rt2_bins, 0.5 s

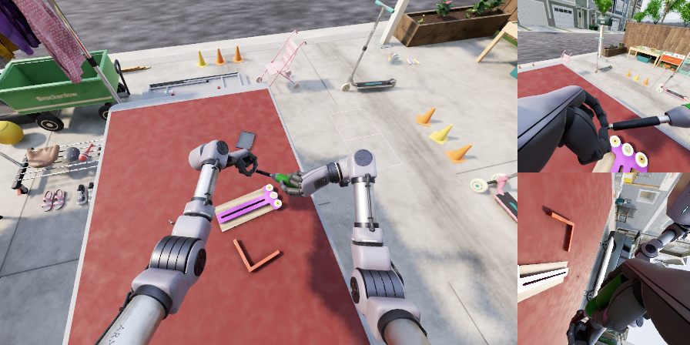R 585 -95 1005, 51 74 -44, -82 57 1, 23, tips 15 26 124, 22 65 126, 5 64 125, -12 43 55, -28 40 51. L 670 16 930, -26 -58 -77, -95 31 9, 0, tips 15 -39 108, 21 -51 110, 5 -45 63, -12 -43 56, -28 -40 51. Base. Head 0 58. Camera 229 0 1627, 53 0 -85, 0 -100 0

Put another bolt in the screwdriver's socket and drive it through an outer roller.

0 126 142 143 120 170 87 232 128 128 128 128 128 128 128 128 128 128 128 128 128 128 128 128 128 128 128 128 128 255 128 128 128 128 128 128 128 128 128 128 128 128 128 128 128 128 128 128 128 128
